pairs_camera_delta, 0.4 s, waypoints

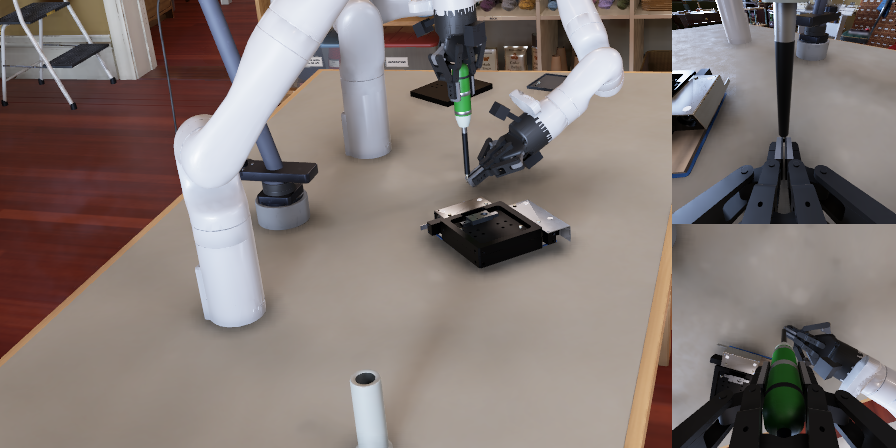R 227 -252 1879, 14 90 42, 73 -38 57, 31. L 271 -94 1966, -78 63 -1, -33 -39 86, 2. Camera 851, -12 -89 -44

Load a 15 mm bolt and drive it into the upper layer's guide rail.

R: position x=+0 y=+0 z=-1 rotation rx=-2.4 ry=-17.0 rz=-8.5 grip=-30 | L: position x=+0 y=+0 z=+0 grip=-2
